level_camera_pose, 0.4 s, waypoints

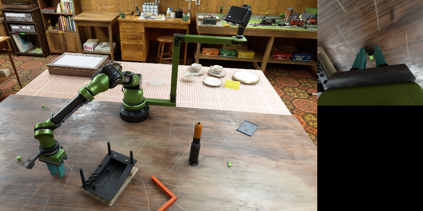R -397 738 613, 0 100 0, -95 0 31, 28. Camera 1515, 1 55 84, 100 -2 0
R401684403500600500405500531028

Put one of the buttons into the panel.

R401685403500600500405500531025
